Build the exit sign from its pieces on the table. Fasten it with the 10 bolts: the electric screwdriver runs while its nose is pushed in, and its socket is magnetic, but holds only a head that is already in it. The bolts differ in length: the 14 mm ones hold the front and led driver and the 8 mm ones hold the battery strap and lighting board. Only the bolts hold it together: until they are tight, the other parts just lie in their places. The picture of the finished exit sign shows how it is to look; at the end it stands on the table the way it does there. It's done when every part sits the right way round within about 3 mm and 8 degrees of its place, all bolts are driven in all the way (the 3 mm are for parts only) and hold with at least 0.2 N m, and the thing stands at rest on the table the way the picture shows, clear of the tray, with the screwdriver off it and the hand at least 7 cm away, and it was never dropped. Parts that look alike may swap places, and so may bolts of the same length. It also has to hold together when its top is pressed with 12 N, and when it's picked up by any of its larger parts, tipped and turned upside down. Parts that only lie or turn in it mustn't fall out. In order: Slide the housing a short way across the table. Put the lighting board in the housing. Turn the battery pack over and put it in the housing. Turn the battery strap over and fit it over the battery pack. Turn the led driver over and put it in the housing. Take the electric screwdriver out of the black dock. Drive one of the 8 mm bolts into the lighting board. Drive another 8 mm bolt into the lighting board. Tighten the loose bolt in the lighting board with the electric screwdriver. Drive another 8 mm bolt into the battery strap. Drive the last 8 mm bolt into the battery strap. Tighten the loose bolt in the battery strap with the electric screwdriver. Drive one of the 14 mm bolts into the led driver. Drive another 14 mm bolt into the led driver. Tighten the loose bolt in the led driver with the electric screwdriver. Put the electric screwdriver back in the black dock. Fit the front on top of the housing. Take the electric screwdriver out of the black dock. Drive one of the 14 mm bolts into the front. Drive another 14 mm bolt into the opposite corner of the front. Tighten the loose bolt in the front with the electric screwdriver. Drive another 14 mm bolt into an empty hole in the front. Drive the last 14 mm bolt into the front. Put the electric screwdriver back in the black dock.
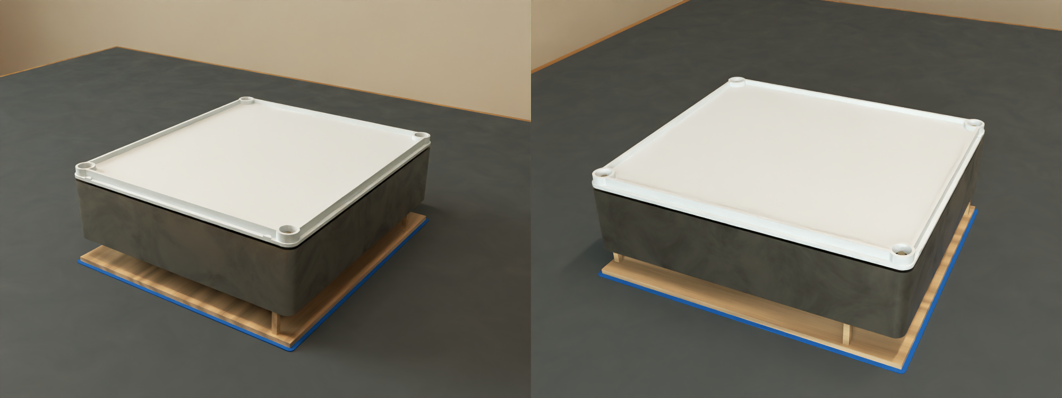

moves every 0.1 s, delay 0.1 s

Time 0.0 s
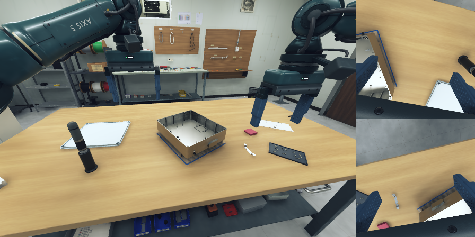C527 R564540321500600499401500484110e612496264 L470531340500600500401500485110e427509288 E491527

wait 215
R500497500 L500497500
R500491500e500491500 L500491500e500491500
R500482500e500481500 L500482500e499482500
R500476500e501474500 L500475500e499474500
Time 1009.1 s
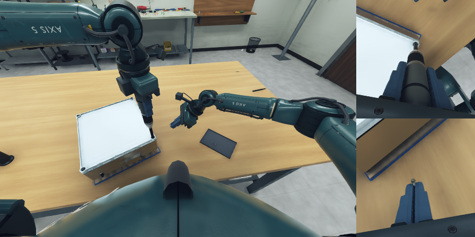C547 R493616343434575499499501600002e589558301 L476567318499600501565501424030e405512296 E500548

hold
hold
hold
hold
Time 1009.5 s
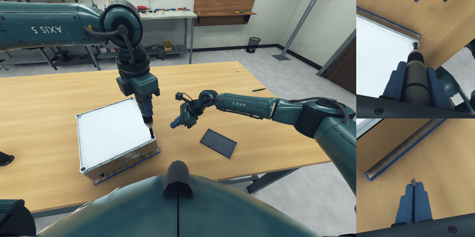C547 R493616343434575499499501600002e589558301 L476567318499600501565501424030e405512296 E500548

hold
hold
hold
hold
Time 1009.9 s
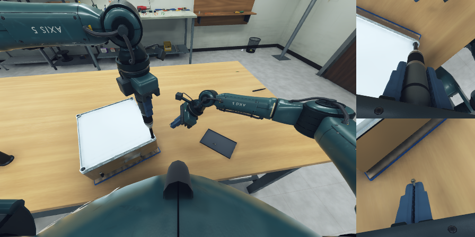C547 R493616343434575499499501600002e589558301 L476568318499600501565501424030e405512296 E500548

hold
hold
hold
hold
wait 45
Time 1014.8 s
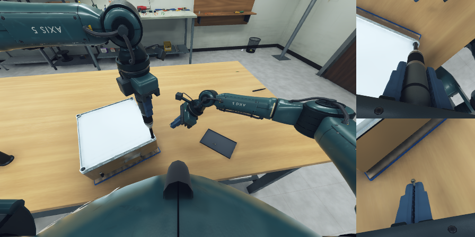C547 R493616343434575499499501600002e589558301 L476568318499600501565501424030e405512296 E500548

hold
hold
hold
hold
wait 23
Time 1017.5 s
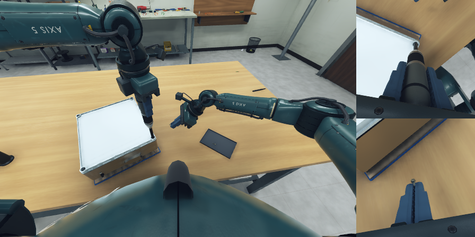C547 R493616343434575499499501600002e589558301 L476568318499600501565501424030e405512296 E500548

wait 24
L500503498
L500502498
L499498498
L499492498
L499486499498500499500
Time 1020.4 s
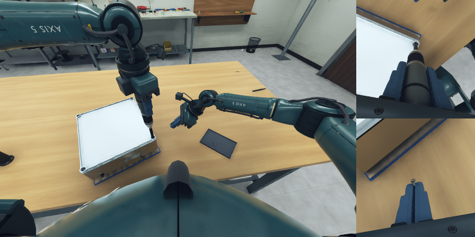C547 R493616343434575499499501600002e589558301 L476567318500600501564501424030e405511296 E500548

L498475501498500497500
L496471507499500494500
L491472515500500491500
L487476521501500488500
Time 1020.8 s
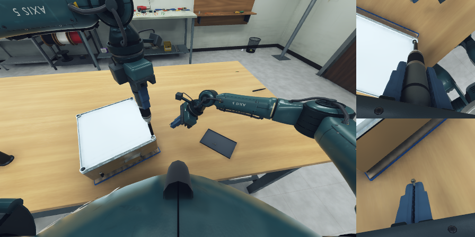C547 R493616343434575499499501600002e589558301 L475559319504600499564496424030e403510294 E500548

L483483526500500485500
L480494529500500483500
L479507531500500481500
L480519528501500481500e477527486
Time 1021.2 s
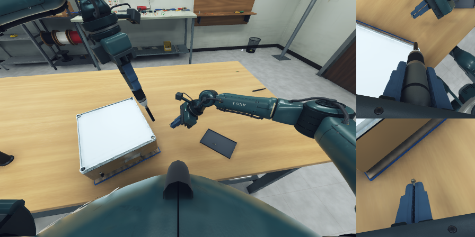C547 R493616343434575499499501600002e589558301 L469552329525597499562483423030e394515289 E500548

L483530523500500482500
L487536517500500483500
L493536513500500484500
L499534509501500487500
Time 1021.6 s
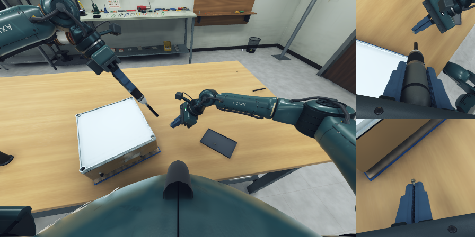C548 R493616343434575499499501600002e590558301 L462563339550587499555467423030e385527284 E500548

L503531506500500490500
L506526504500500493500
L508519503
L509513501
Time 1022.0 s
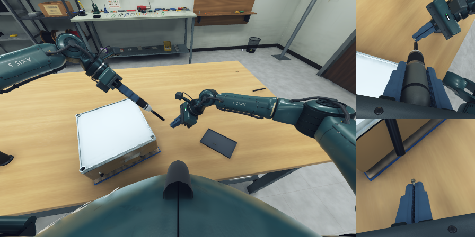C548 R493616343434575499499501600002e590558301 L462576342563578499549459423030e383536282 E500548

L508509500500500499500
L505506500
hold
hold
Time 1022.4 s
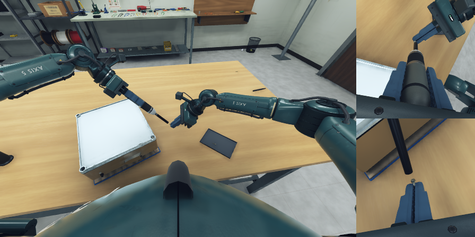C548 R493616343434575499499501600002e589558301 L465581343564577499549459423030e384538284 E500548

hold
L500499500
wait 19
L500500500e500496500
L503504500
L506507501
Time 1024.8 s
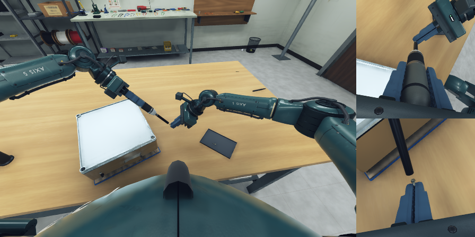C548 R493617343434575499499501600002e589558301 L465582343564577499549459423030e384539284 E500548

R500500500 L506508501
R500499500 L504504501
L501502499
L500502499
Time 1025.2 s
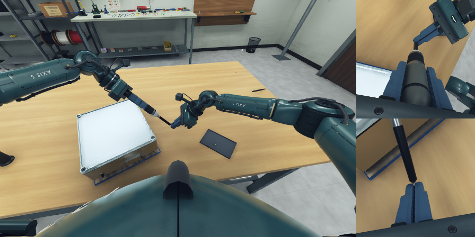C548 R494617343435576499499501600002e589558301 L467585343564577499549458423030e386539285 E500548

L498502499
L498503500
hold
L499502500
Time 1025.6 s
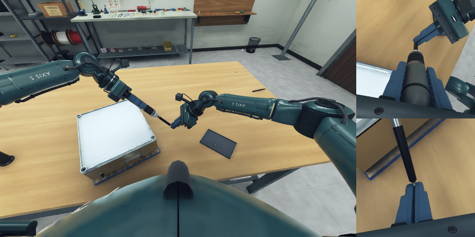C547 R494617343435576499499501600002e589558301 L467585343565576499548458423030e385540284 E500548

hold
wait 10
L501502500
L502502500
L502501500507507501500
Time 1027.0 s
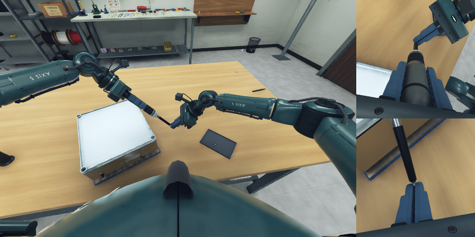C547 R494617343435576499499501600002e589558301 L467585343565576499548458423030e385540284 E500548

L502500499516517501500
L501500499521524501500
L501501500522526501500
L501502501522526500500
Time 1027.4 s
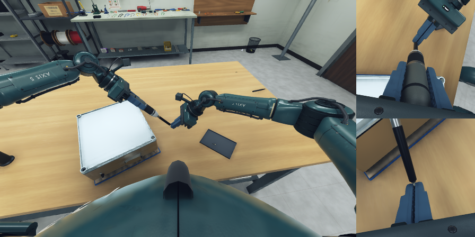C547 R494617343435576499499501600002e589558301 L467585343564577500527477407030e385541284 E500548

L501502501522526500500
L501501500523526501500
R500499499500500501500 L501500499523526501500
L501500500523526500500
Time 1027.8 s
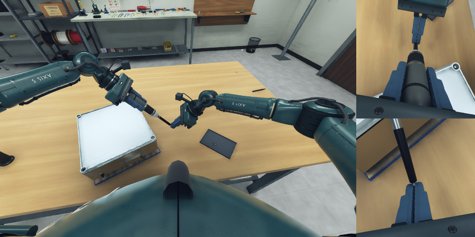C548 R493617343434575499499500600001e589558301 L467585343564577500490508401030e385543284 E500548

L500501500522526500500
L501500500522526500500e500501501
Re500499501 L501501500522526500500
L501500500516518501500
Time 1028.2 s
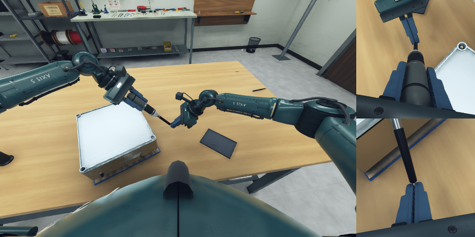C547 R494615343434575499499500600001e590557301 L467584343564577500455538419030e385543284 E500548

L500499500508508500500
hold
hold
hold
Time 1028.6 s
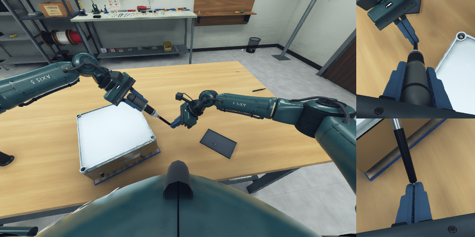C548 R494616343434575499499501600001e590557301 L467585343564577500446546430030e385544283 E500548

hold
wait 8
R500500500500500500515
R500500500500500500508
R500501500
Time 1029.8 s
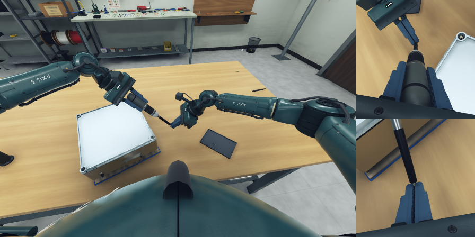C548 R493616343434575499499500600005e590557301 L467585343564577501446546429030e385544284 E500548

L500499500500500500500
hold
L499498500
hold
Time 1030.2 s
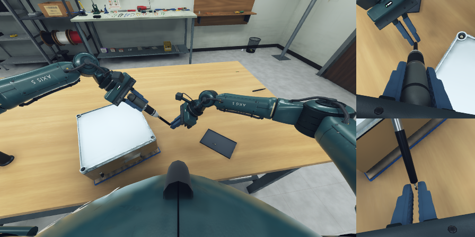C548 R493617343434575499499500600009e589558301 L467585343564577501446545429030e385544284 E500548

L498497500
L497496500
L495493500
L494491500
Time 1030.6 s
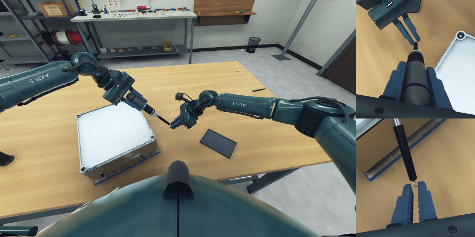C548 R493617343434575499499501600009e589558301 L466584343564577501446545429030e385544283 E500548

L494492500
L496494500
hold
L500498501
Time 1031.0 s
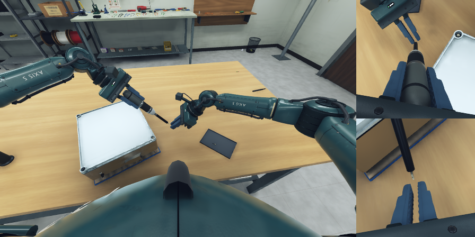C548 R493617343434575499499501600009e589558301 L464581343564577501446546429030e384543282 E500548

hold
L500499500
hold
hold
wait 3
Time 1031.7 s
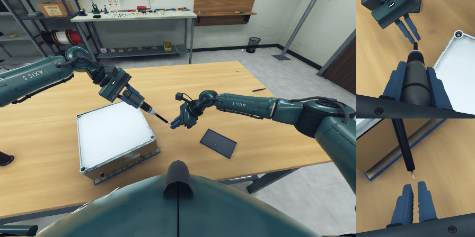C548 R493617343434575499499501600009e589558301 L464581343564577501446546429030e384542283 E500548

hold
hold
hold
hold
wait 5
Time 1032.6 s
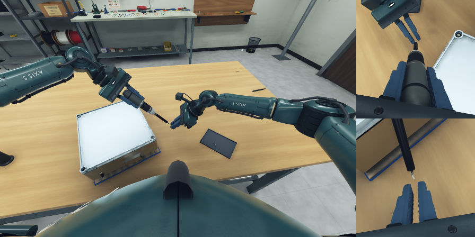C548 R493617343434575499499501600009e589558301 L464581343564577501446545429030e384542283 E500548

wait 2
R501499500 L499498500
R504497499501498500500 L498494501499499501500
R508495498503496499500 L495487502497496502500
R512495497507492497500 L494480504494492504500
R516496496511486495500 L492473507492487506500
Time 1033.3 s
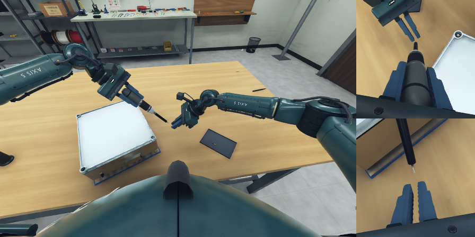C548 R495616343434575499497499600009e591557301 L463579343562578501447543427030e384541283 E500548

R520498495515480493500 L490465512489482509500
R523500495518474491500 L489459516486478512500
R525503493520469490500 L488457518485474514500
R526506491521465489500 L487459520485471514500
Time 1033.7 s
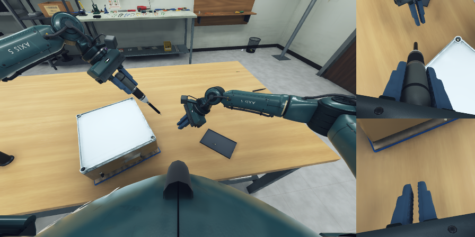C547 R503615341442582498469480593009e595554300 L459565348551586501462524411030e388532287 E500548

R526508489521463488500 L485465524487469514500
R525507490520462488500 L483473529488468515500
R526507492518461488500 L480483535490468515500
R527508492515460488500e506489499 L479493538492468515500
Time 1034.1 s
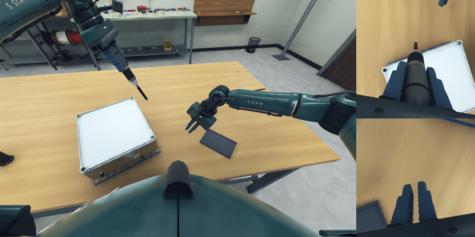C547 R514617337458591498424466555009e599551298 L453551358531595501502500400030e399520295 E500548

R526507491514460488500 L479505537494469515500
R525505490512459488500 L481513533496471514500
R525505490510458489500 L484516525498476512500
R525506491508458489500 L488518517499481509500
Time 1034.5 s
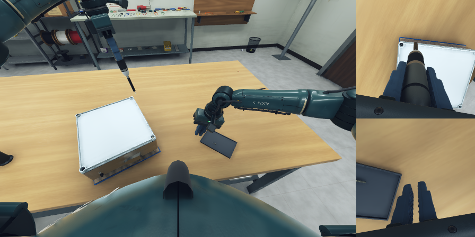C548 R525619333475597498403475496009e601546297 L444550373510599500546495411030e417514303 E500548

R525506491507460489500 L493520511499487506500
R524505491505462489500 L497518506499492504500
R521504493504468490500e502491500 L499511502
R516503494502474492500 L500505500e498500500
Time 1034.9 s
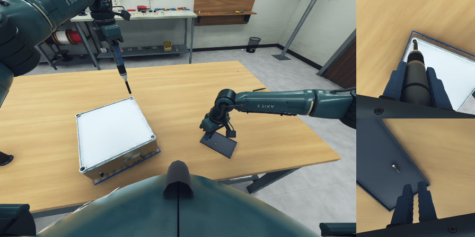C548 R535622329492600499420493441009e603544296 L441558378501600499564499423030e425517306 E500548

R510502496501482495500
R505501498500489497500
R503502498500495498500
L500499500
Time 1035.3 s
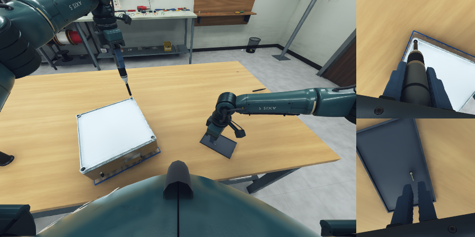C547 R540623328500600500440500420009e603541297 L441560378500600499564499423030e424518307 E500548

hold
hold
hold
hold
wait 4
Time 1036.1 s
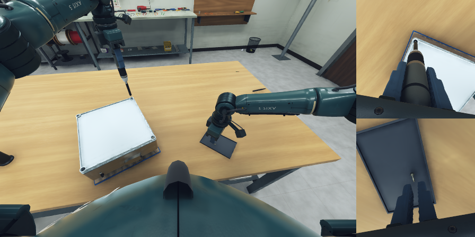C548 R540623327501600500441501419009e603541297 L441560378500600499564499423030e424518306 E500548

hold
hold
hold
hold
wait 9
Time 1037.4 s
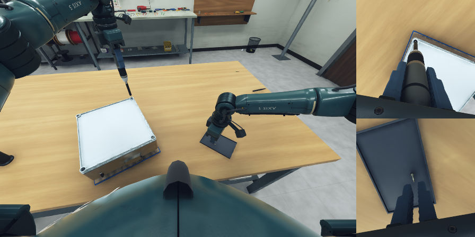C548 R540623327501600500441501419009e603541297 L441560378500600499564499423030e424518306 E500548

hold
hold
hold
hold
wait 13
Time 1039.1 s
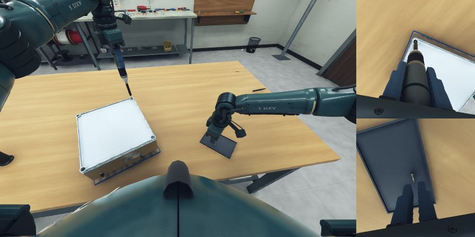C548 R540623327501600500441501419009e603541297 L441560378500600499564499423030e424518306 E500548

hold
hold
hold
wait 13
R500502500 L500501500
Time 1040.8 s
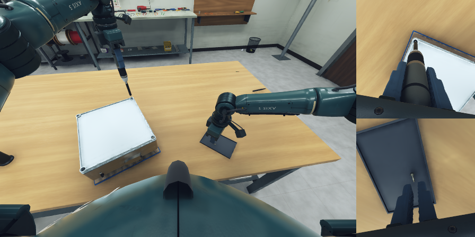C548 R540623327501600500441501419009e603541297 L441560378500600499564499423030e424518306 E500548

R500506500 L500503501
R501510500 L499505502
R501512500 L499505501
R501511501 L500504500
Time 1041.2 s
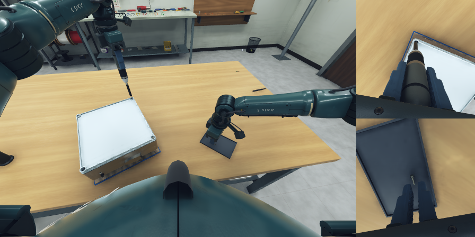C548 R541626327501600500441501419009e603542297 L441562379500600499564499423030e424519307 E500548

R501508501 L500502500
R501506501
R501504500
R500502500 L500500499
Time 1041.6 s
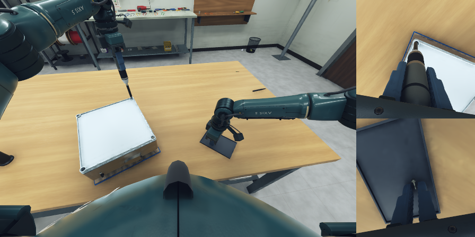C548 R541630328501600500441501419009e602544297 L441563379500600499564499423030e424520307 E500548

R500501500500500500491
hold
hold
hold
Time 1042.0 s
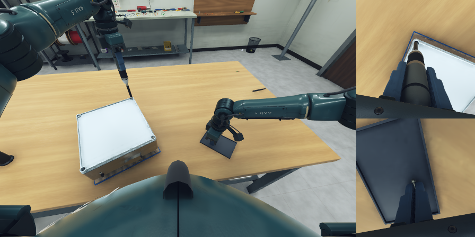C547 R541630328501600500441500419002e602544297 L441563379500600499564499423030e424520307 E500548

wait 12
L500499500
L500498500
L500497500
L500497499
hold
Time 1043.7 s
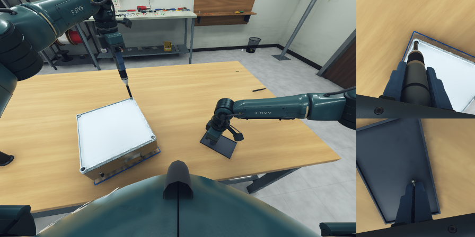C547 R541630328501600500441501419002e602544297 L440563379500600499564499423030e424519307 E500548

L501501499
L501502500
hold
L500500500
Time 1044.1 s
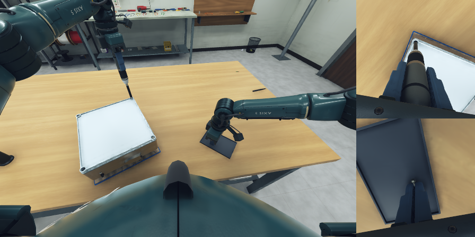C547 R541630328501600500441501419002e602544297 L441563378500600499564499423030e423520307 E500548

hold
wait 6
L500501500
L500502499
L500503500
